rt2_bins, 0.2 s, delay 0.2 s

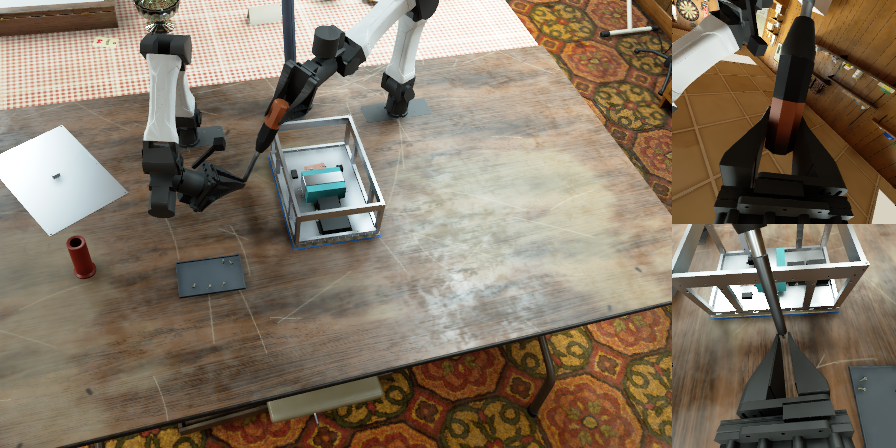R 343 -214 875, 4 81 -58, 99 4 12, 11. L 321 -128 1047, 66 -75 8, 75 64 -19, 34. Camera 1401 -410 2071, -58 25 -78, 29 95 9

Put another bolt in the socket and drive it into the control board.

0 128 126 128 128 127 128 217 126 131 131 127 127 128 174
